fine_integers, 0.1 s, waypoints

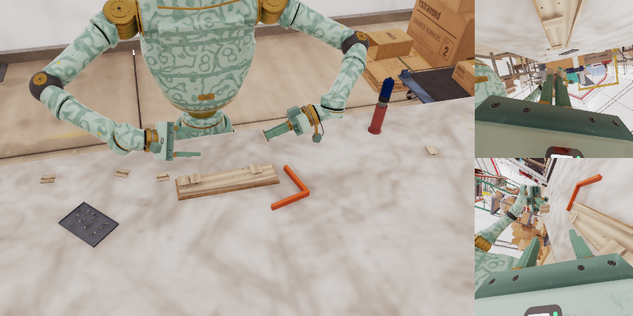R 448 -76 908, -1 97 -25, 63 -19 -75, 58. L 452 146 902, 0 -93 -36, 91 -15 40, 6. Base. Camera 1366 -162 1711, -71 16 -69, 22 98 0
44778,-7565,90807,-17380,-6262,-4751,5800,45154,14647,90163,16970,10854,-7380,647,0,0,0

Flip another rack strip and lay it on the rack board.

44122,-5525,93049,-15333,-4178,-4079,5800,44234,5456,92751,14908,8930,-7948,0,20,-51,-3
